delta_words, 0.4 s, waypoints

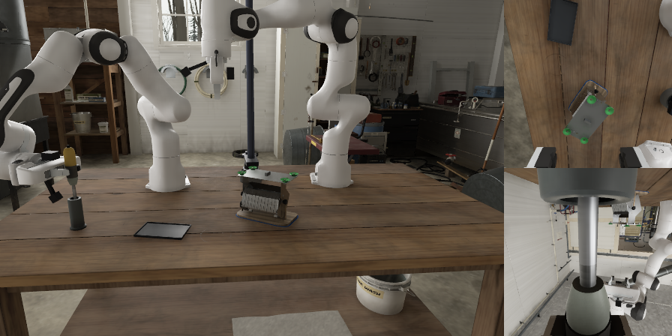R -541 285 1002, 99 1 -17, 17 0 99, 32. L -107 65 1089, 0 100 0, -9 0 100, 54. Camera 473, 0 27 96, 100 -1 0

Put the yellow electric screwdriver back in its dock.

R down 39 away 1 tipaway 0 close 31 L right 0
